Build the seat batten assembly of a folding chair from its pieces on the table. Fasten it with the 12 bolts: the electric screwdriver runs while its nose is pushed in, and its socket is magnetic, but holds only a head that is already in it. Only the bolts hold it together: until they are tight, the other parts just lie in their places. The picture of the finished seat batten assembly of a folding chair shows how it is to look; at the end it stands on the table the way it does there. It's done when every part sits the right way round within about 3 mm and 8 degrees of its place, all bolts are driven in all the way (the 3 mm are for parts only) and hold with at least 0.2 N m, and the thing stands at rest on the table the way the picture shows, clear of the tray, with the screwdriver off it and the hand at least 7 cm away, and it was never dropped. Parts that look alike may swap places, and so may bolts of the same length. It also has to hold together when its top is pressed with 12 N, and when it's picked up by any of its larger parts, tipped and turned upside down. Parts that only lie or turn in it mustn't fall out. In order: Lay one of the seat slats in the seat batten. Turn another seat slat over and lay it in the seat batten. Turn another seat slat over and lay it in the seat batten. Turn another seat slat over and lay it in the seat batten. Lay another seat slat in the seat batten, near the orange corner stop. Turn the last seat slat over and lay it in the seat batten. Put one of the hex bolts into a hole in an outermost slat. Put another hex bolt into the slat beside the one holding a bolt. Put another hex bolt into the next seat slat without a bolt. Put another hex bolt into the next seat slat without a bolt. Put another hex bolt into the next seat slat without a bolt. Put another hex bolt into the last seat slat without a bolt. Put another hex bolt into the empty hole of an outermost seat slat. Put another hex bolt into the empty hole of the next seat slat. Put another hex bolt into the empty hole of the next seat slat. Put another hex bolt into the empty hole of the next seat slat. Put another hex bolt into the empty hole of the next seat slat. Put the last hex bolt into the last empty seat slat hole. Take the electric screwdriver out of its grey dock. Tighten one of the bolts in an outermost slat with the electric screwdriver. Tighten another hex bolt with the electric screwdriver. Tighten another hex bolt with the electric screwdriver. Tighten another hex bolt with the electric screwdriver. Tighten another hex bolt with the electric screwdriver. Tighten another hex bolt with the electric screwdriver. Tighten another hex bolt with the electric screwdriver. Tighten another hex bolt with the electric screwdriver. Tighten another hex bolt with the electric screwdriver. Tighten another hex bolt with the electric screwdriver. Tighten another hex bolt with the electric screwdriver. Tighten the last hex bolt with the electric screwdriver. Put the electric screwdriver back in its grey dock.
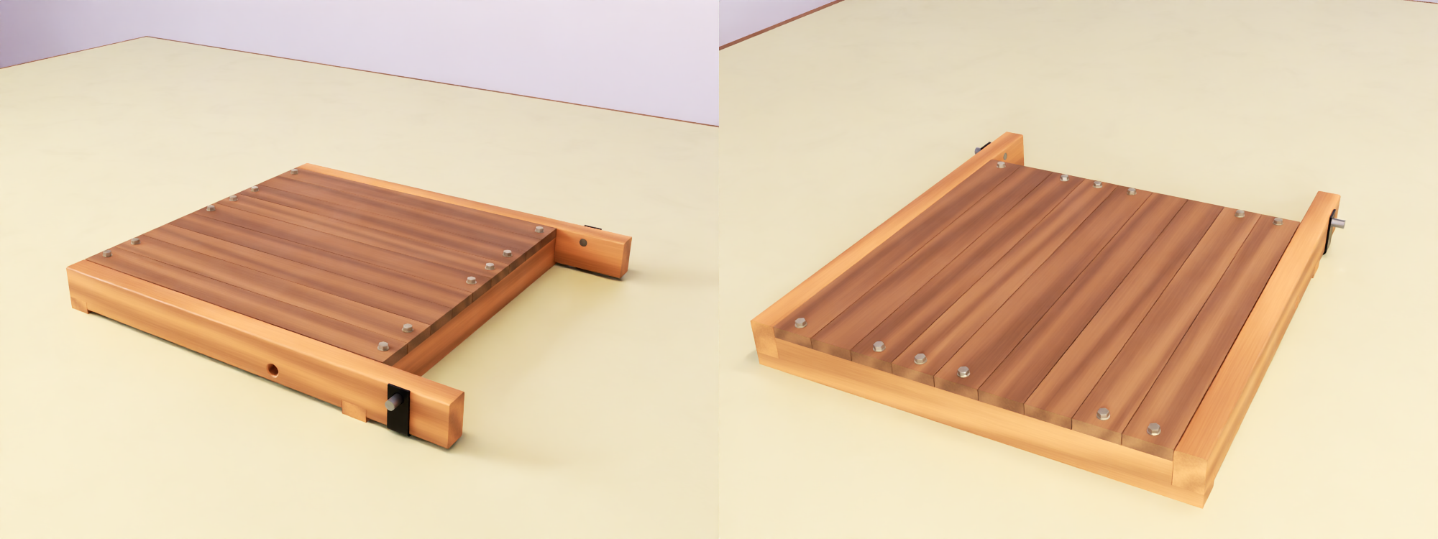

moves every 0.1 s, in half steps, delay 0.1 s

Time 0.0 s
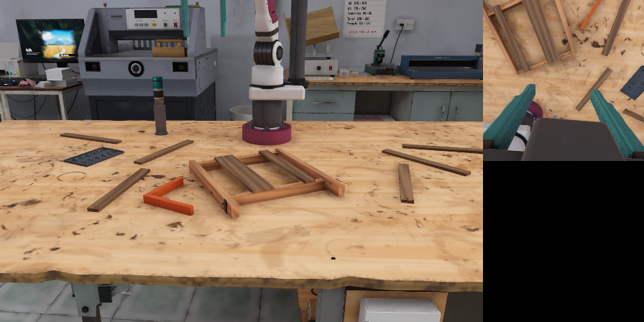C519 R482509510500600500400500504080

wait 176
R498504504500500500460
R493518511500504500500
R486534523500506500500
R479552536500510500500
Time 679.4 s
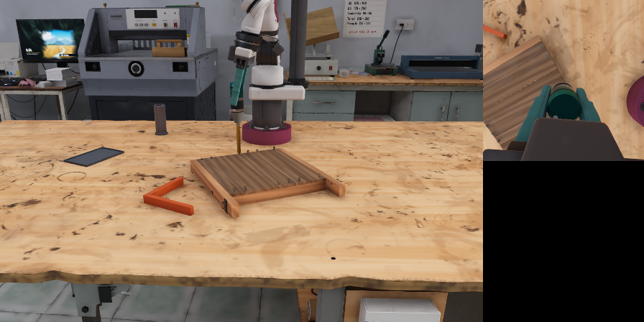C519 R500553519479598505522500598036

R500506500
R500506500
hold
hold
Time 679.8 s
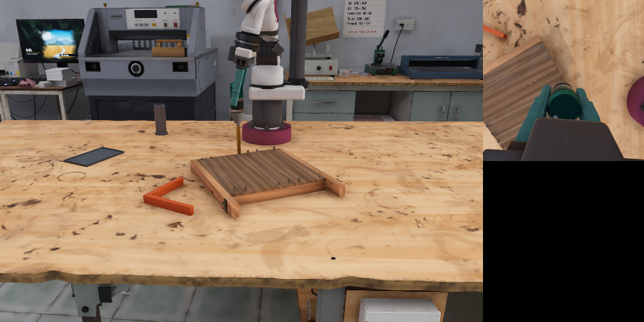C519 R500553519479598505522500598036

R500506500
hold
hold
R501506502
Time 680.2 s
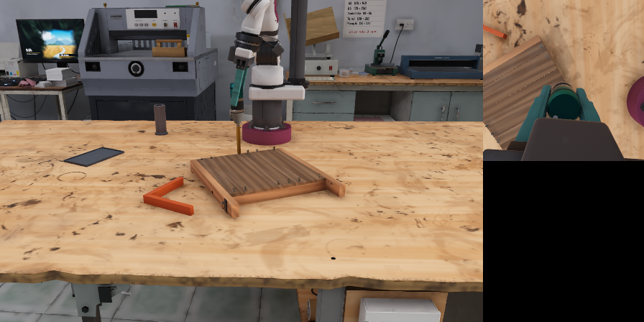C519 R500553519479598505522500598036

hold
R500506500
R500506500
hold
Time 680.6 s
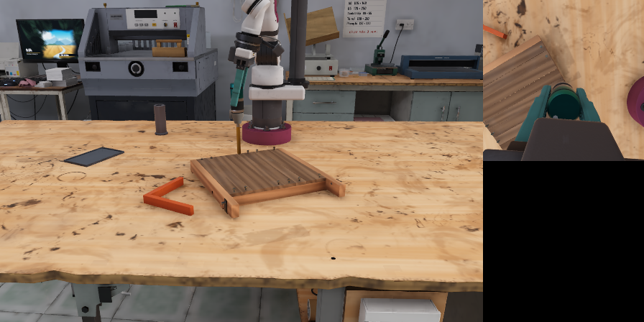C519 R500553519479598505522500598036

hold
R500506500
hold
hold
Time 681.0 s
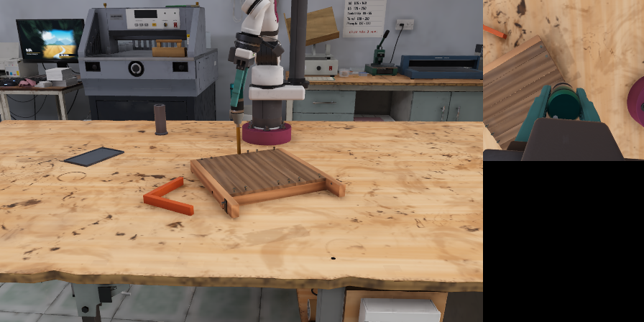C519 R500553519479598505522500598036

R500506500
hold
hold
R501506502
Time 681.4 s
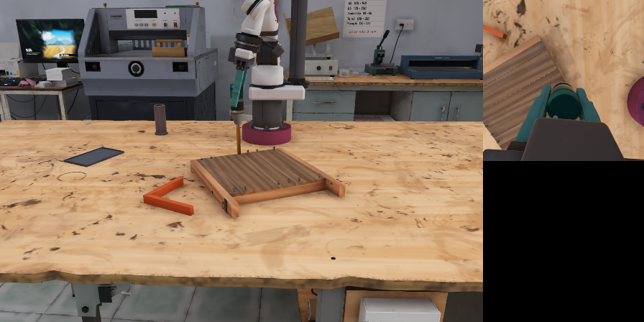C519 R500554519479598505522500598036

hold
R500506500
hold
R500506500
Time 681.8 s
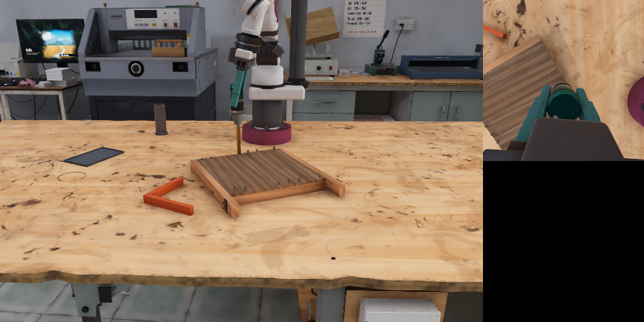C519 R500554519479598505522500598036

hold
hold
R500506500
hold
